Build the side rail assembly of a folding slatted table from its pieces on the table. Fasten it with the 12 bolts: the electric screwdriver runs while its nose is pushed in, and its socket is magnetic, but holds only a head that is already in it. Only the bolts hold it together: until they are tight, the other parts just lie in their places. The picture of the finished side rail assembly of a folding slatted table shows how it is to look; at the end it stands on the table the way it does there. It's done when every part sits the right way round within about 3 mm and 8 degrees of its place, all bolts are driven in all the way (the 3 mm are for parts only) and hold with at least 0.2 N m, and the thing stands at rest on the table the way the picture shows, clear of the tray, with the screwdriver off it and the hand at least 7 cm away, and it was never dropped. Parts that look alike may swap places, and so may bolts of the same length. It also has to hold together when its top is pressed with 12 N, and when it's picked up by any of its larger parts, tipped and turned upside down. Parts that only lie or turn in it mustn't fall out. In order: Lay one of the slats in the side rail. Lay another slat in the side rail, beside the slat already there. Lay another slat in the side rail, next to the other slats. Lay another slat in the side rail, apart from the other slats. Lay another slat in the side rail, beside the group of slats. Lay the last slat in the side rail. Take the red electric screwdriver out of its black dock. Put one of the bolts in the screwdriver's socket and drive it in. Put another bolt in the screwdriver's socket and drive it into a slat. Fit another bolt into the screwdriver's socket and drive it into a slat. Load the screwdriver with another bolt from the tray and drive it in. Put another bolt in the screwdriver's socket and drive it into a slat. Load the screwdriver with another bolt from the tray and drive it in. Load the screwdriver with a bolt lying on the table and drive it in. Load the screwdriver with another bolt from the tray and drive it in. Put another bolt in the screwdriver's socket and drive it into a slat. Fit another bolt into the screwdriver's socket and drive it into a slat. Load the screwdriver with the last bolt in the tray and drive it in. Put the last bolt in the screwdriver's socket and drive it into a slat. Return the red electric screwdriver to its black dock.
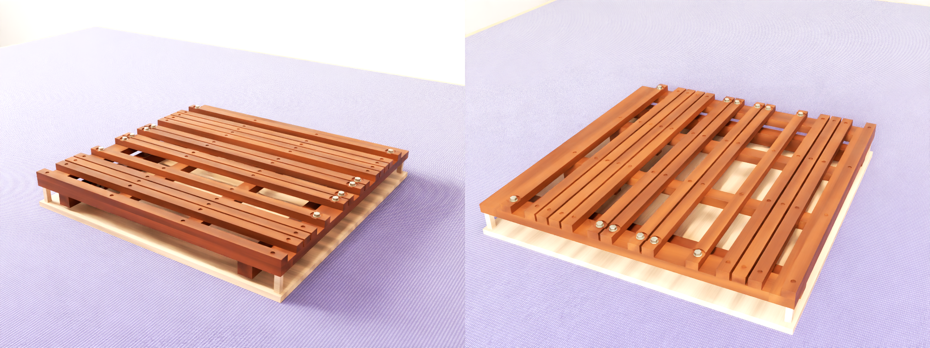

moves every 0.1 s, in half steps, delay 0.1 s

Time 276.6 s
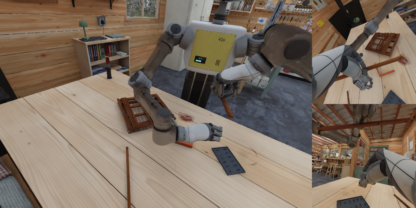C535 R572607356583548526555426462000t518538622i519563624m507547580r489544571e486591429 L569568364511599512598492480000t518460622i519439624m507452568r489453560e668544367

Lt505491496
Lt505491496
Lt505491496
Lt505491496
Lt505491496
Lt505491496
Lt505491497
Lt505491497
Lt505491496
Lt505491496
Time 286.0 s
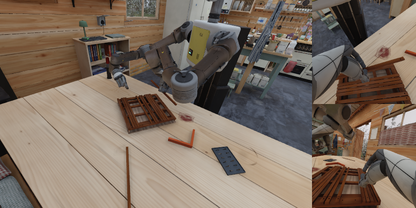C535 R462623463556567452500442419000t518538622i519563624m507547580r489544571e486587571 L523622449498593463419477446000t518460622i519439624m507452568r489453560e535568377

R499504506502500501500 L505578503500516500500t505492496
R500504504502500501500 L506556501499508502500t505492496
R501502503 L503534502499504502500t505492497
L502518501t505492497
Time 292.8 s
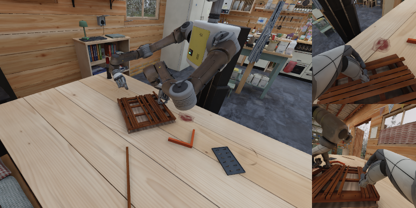C535 R461624464556568452500442418000t518538622i519563624m507547580r489544571e486587571 L523640449502593464415482450000t518460622i519439624m507452568r489453560e537578381

L502512501t505492497
L502508501t505492497
L502506501t505492497
L502506501t505492497
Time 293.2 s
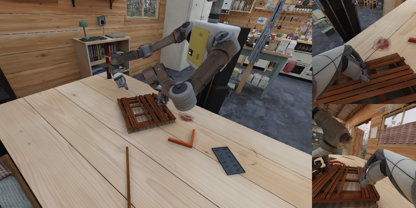C535 R461624464556568452500442418000t518538622i519563624m507547580r489544571e486587572 L523642449502593464415483450000t518460622i519439624m507452568r489453560e537579381

L503504499t505491496
L504502498t505491496
L503502499t505492497
Lt505492497
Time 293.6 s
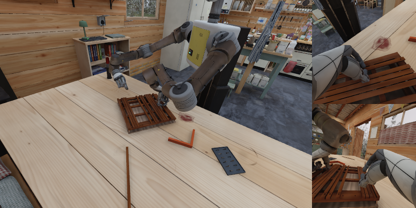C535 R461624464556568452500442418000t518538622i519563624m507547580r489544571e486587572 L523643449502593464415483450000t518460622i519439624m507452568r489453560e538580381

L501500503t505492497
Lt505492497
L501500503t505492497
Lt505492497
Lt505492497
L500500500t505492497
Lt505492497
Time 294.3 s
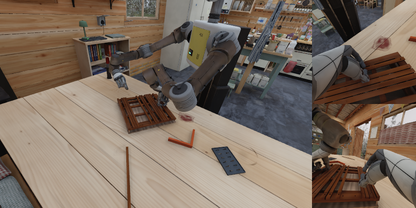C535 R461624464556568452500442418000t518538622i519563624m507547580r489544571e486587571 L523644449502593464415483450000t518460622i519439624m507452568r489453560e538580382

Lt505492497
Lt505492497
Lt505492497
Lt505492497
Lt505492497
Lt505492497
Lt505492497
Lt505492497
Lt505492497
Lt505492497
Lt505492497
Lt505492497
Lt505492497
Lt505492497
Lt505492497
Lt505492497
Lt505492497
Lt505492497
Lt505492497
Lt505492497
Lt505492497
Lt505492497
Lt505492497
Lt505492497
Lt505492497
Lt505492497
Lt505492497
Lt505492497
Lt505492497
Lt504493498i501506497
Lt501497499i500502499
Lt500501500i500499500
L502500501
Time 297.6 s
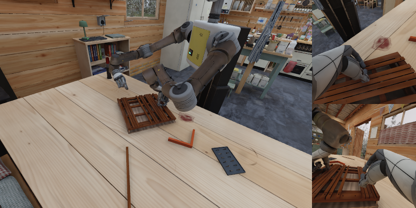C535 R461624464556568452500442418000t518538622i519563624m507547580r489544571e486587571 L523644449502593464415483450000t518460622i519438624m507452568r489453560e538580382

Lt500502500i500499500
Lt500502500i500499500
Lt500502500i500498500
hold
Li500498500m500500502r500501502
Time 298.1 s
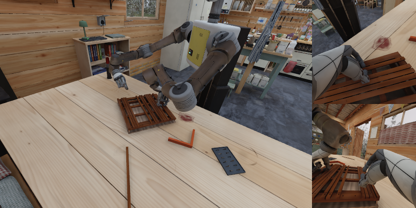C535 R461624464556568452500442418000t518538622i519563624m507547580r489544571e486587571 L523644449502593464415483450002t518462622i519436624m507452568r489453560e538580382

Lm500501504r500502504
L502496501t500501500r500501503
Lt499502500i499498500
Lm500500503r500501503
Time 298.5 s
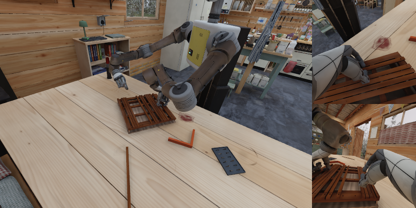C535 R461624464556568452500442418000t518538622i519563624m507547580r489544571e486587572 L523643449502593464415483450003t517463622i519435624m507453572r489455563e537580382

L503496499m500500505r500501505
L503492499t500501500m500500506r500501506
L502486501m500500502
L502482501m500500502r500500503
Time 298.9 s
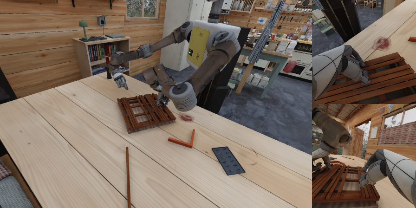C535 R461624464556568452500442418000t518538622i519563624m507547580r489544571e486587572 L523642449502593464415483450006t517465622i518433624m507453577r489456569e537579381

Lm500500502
L500494500
Lm500500502
L502498501
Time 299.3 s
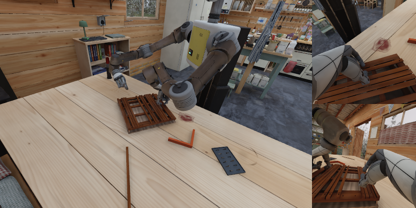C535 R461624464556568452500442418000t518538622i519563624m507547580r489544571e486587572 L523640449502593464415483450006t517465622i518433624m507453580r489456571e537578381

hold
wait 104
L502492501
L501472498
L497456486500496500500
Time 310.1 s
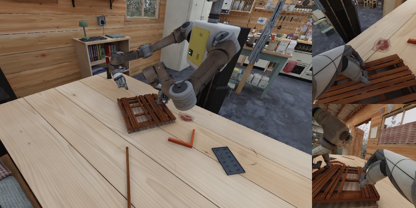C535 R461624464556568452500442418000t518538622i519563624m507547580r489544571e486587572 L523638449502593464415483450006t517465622i518433624m507453580r489456571e537577381

L488450465502486501500
L481458447502474501500t500501501
L479472438502466501500
L479486441503462502500t500501500
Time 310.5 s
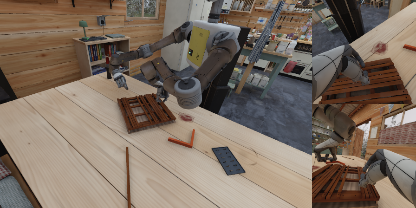C535 R461624464556568452500442418000t518538622i519563624m507547580r489544571e486587572 L520630441506594465422482439006t517466622i518433624m507453580r489456571e540571374

L478492443503460502500
L482496445502462501500
L481498447501462503500
L482500448502460504500i500499500
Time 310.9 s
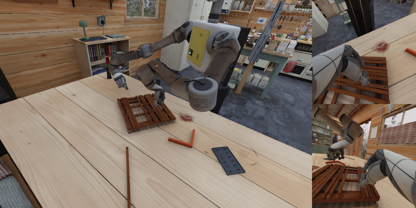C535 R461624464556568452500442418000t518538622i519563624m507547580r489544571e486587572 L515629427515594471446483417007t517466622i518433624m507453580r489456571e553565363

L481502447503460502500
L482504445503462502500
L479502445502462504500
L481502447501462503500
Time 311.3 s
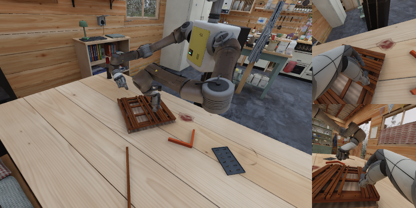C535 R461624464556568452500442418000t518538622i519563624m507547580r489544571e486587572 L511630416521595479473485405008t517466622i518432624m507453580r489456571e563562358

L481502447501462503500
L482502448502460504500
L483502446502460504500
L483502446502462504500
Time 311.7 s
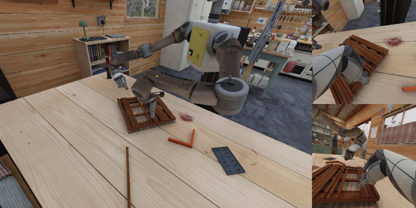C535 R461624464556568452500442418000t518538622i519563624m507547580r489544571e486587572 L507630404525596487502486401008t517466622i518432624m507453580r489456571e571559354

L483502446502462504500
L482500448503460502500t500501500
L482502448503460502500
L482502445501462503500
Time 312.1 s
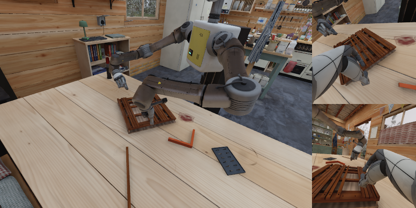C535 R461624464556568452500442418000t518538622i519563624m507547580r489544571e486587572 L504631394526596496527489404008t517467622i518432624m507453580r489456571e576557353

L482502448501462503500
L482500448502460504500e517488494
L483500446502460504500
L483500446502462504500
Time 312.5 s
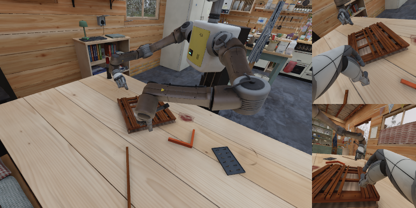C535 R461624464556568452500442418000t518538622i519563624m507547580r489544571e486587572 L499632381524597506556491418008t517467622i518432624m507453580r489456571e582554351

L484500449502462504500
L484500449501460503500
L485502447501460503500
L485500447502462504500
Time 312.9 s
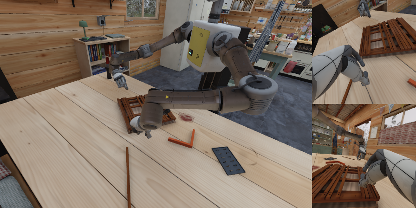C535 R461624464556568452500442418000t518538622i519563624m507547580r489544571e486587572 L495633369519597514578494437008t517467622i518432624m507453580r489456571e586553350

L484500449502462504500
L484502449501460503500
L483502450501460503500
L484502449502460504500
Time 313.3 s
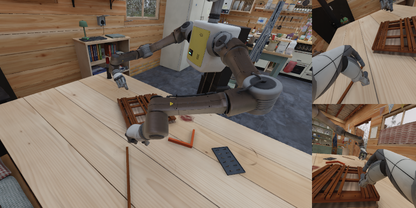C535 R461624464556568452500442418000t518538622i519563624m507547580r489544571e486587572 L491633357513597521592496462008t517467622i518432624m507453580r489456571e589553350

L484502449502462504500
L484504449501462503500
L484506449501460503500e496498500
L484510449501460503500
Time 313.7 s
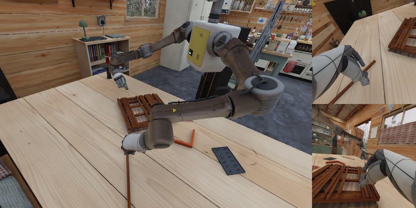C535 R461624464556568452500442418000t518538622i519563624m507547580r489544571e486587572 L488635346505597526599498490008t517467622i518432624m507453580r489456571e590553350

L483514446501460503500
L483524446501464503500
L485538451501472503500
L488544465501482503500
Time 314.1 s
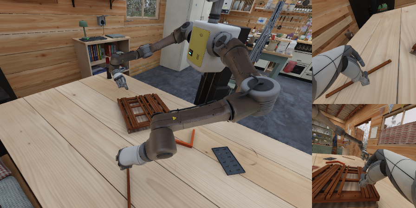C535 R461624464556568452500442418000t518538622i519563624m507547580r489544571e486587572 L484640334496596528599499516009t517467622i518432624m507453580r489456571e587556351

L494536483
L499524497
L502514504
L502508504
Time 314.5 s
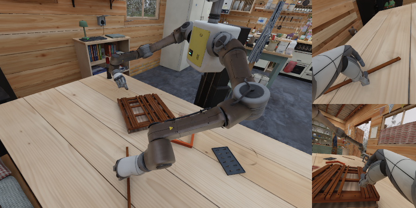C535 R461624464556568452500442418000t518538622i519563624m507547580r489544571e486587572 L483647332495596528598500519009t517467622i518432624m507453580r489456571e585561352

L501504503
L501504503
hold
hold
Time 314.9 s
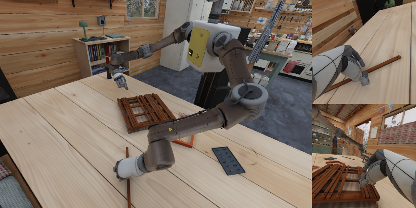C535 R461624464556568452500442418000t518538622i519563624m507547580r489544571e486587572 L483648332495596527598500519009t517467622i518432624m507453580r489456571e585562352

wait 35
L501498503
L503504502500498500500
L503510502
L503516502
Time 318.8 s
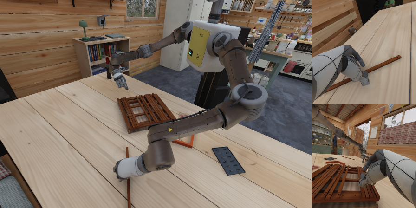C535 R461624464556568452500442418000t518538622i519563624m507547580r489544571e486587572 L483649332495596527598500520009t517467622i518432624m507453580r489456571e585563352

L501516503
L502512504
L502506504
hold
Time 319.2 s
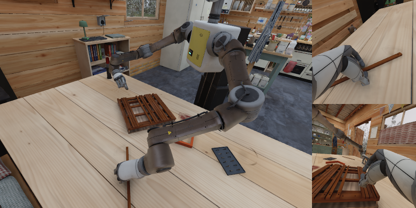C535 R461624464556568452500442418000t518538622i519563624m507547580r489544571e486587572 L483652332495596527598500520009t517467622i518432624m507453580r489456571e584565353

L502500501
Lt500499500i500501500
Lt501496500i500505500
hold
